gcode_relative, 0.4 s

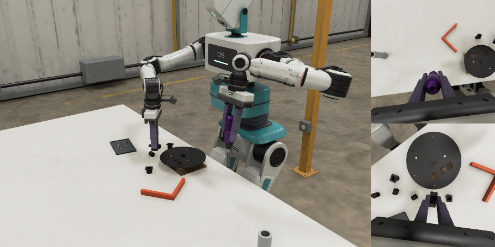R 480 -10 99, 0 0 -100, 62 78 0, 21. L 360 334 236, 17 0 -98, 5 -100 0, 33. Base. Camera 1081 1237 751, -48 -79 -38, -85 52 -2

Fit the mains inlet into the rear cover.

T1 G91 G1 X-37.6 Y24.8 Z10.7 A-0.6 B0.1 C-32.7 S0.3
T2 G91 G1 X0.0 Y0.0 Z0.0 A0.0 B0.0 C0.0 S23.1
